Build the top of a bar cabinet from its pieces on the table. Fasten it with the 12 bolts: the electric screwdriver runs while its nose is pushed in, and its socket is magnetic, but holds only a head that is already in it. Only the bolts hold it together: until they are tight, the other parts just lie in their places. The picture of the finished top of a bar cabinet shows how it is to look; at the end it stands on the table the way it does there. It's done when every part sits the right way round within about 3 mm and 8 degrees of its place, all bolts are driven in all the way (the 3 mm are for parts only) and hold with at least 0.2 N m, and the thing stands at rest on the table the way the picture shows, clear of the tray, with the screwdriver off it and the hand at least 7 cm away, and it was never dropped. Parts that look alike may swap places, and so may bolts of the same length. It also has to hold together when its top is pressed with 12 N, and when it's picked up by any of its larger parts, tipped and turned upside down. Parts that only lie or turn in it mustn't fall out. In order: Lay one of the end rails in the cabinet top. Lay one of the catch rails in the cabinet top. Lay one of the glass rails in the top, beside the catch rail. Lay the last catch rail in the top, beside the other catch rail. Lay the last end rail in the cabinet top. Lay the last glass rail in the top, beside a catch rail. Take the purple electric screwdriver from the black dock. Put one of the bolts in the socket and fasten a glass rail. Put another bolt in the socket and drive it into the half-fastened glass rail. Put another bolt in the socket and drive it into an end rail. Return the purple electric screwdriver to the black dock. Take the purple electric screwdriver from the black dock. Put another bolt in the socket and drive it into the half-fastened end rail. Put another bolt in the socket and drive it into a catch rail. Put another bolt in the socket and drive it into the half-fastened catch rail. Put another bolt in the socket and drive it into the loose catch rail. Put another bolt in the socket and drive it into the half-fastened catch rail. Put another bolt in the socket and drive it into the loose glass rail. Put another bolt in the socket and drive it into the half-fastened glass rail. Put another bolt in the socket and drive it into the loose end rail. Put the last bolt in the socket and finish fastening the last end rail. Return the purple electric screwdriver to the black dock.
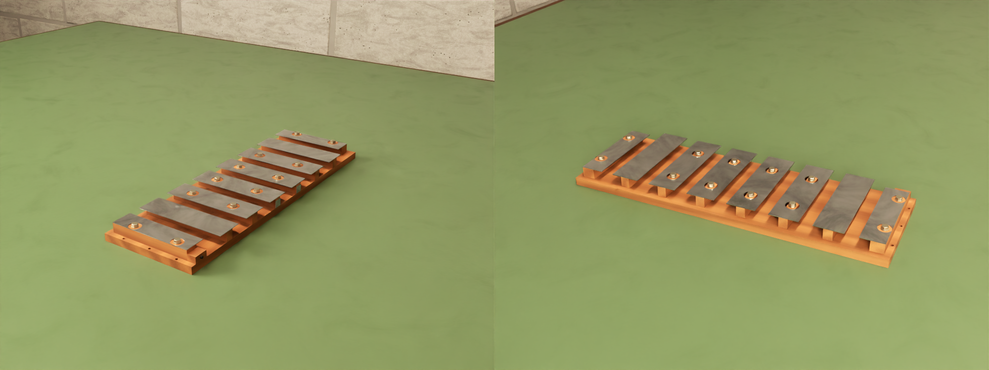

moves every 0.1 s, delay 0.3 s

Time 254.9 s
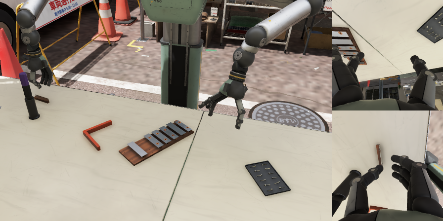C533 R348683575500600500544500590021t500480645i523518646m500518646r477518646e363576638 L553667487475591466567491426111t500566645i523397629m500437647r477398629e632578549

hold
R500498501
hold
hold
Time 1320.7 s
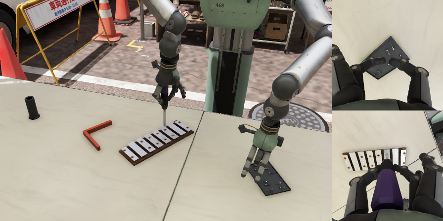C533 R498660509493599512576497565021t500479644i523577645m500518645r477578645e464549550 L582690454495600503550500586006t500512628i523397629m500489631r477399631e635594500

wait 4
R501499501
R501501501
R501501501
R501501501
hold
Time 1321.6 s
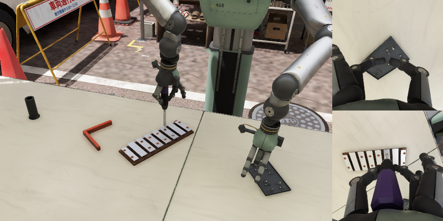C533 R498661509493599512576497565021t500479644i523577645m500518645r477578645e464549550 L582690454495600503550500586006t500512628i523397629m500489631r477399631e635594500

R500501501
R500501501
R501501501
R501501501
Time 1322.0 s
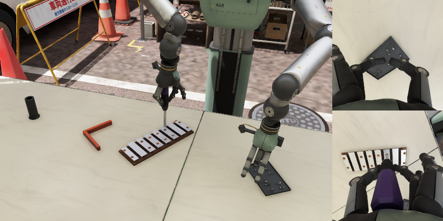C533 R499662509493599512576497565021t500479644i523577645m500518645r477578645e465550550 L582690454495600503550500586006t500512628i523397629m500489631r477399631e635594500

R500503501
R499503500
R500502500
R501501501
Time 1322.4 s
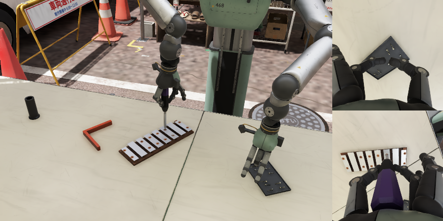C533 R499663509493599512576497565021t500479644i523577645m500518645r477578645e465551550 L582690454495600503550500586006t500512628i523397629m500489631r477399631e635594500

R500498501
R500498501
hold
hold
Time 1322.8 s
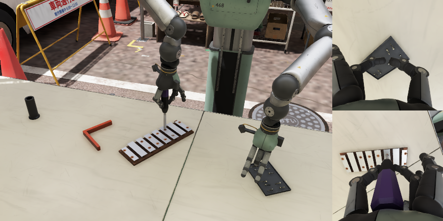C533 R499664509493599512576497565021t500479644i523577645m500518645r477578645e465551549 L582690454495600503550500587006t500512628i523397629m500489631r477399631e635594500

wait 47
R501499502
R501501502
R501503501
R500504501
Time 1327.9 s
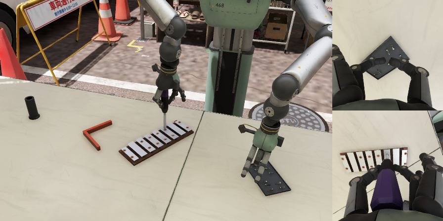C533 R498664509493599512576497565021t500479644i523577645m500518645r477578645e465551549 L582690454495600503550500586006t500512628i523397629m500489631r477399631e635594500

R500504502
hold
R500503503
R500504503
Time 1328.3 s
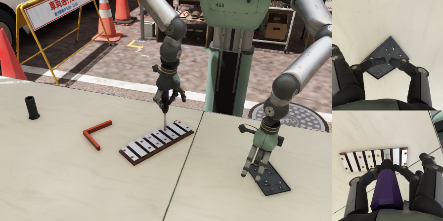C533 R499665509493599511576498565021t500479644i523577645m500518645r477578645e465552549 L582690454495600503550500587006t500512628i523397629m500489631r477399631e635594500

hold
hold
R500504502
hold
